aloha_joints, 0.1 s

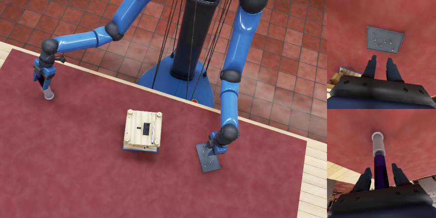R joints 43 29 81 9 -81 -17, 558 -618 156, 45 -21 -87, 42 91 0, 58. L joints 8 28 81 10 -105 -65, 608 253 122, 8 -14 -99, 86 50 -1, 30. Torso joints 675. Base. Camera 1170 51 1660, -41 -4 -91, -29 95 9
[0.141, 0.489, 1.410, 0.166, -1.832, -1.138, 0.32, 0.754, 0.504, 1.408, 0.159, -1.418, -0.304, 0.62, 0.675, 0.000, 0.000, 0.000]

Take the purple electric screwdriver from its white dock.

[0.141, 0.488, 1.398, 0.166, -1.819, -1.140, 0.32, 0.754, 0.502, 1.414, 0.158, -1.422, -0.304, 0.19, 0.675, 0.000, 0.000, 0.000]
